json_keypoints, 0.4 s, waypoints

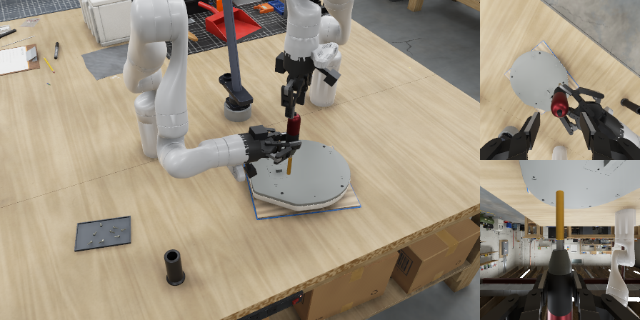R 451 -68 995, 1 99 -17, -100 1 0, 33. L 451 -59 1110, 0 0 -100, 57 -82 0, 59. Camera 1199 -571 1741, -67 32 -67, 44 90 0
{"right": {"points": [450.1, -185.9, 1015.3, 477.5, -67.9, 994.6, 424.5, -67.5, 994.7]}, "left": {"points": [450.8, -58.5, 1229.9, 473.2, -90.8, 1109.9, 428.3, -26.2, 1109.9]}}

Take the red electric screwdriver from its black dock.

{"right": {"points": [450.2, -186.0, 1015.7, 470.8, -67.9, 995.2, 431.2, -67.6, 995.3]}, "left": {"points": [451.9, -56.7, 1163.0, 474.6, -89.1, 1043.1, 429.6, -24.7, 1042.9]}}
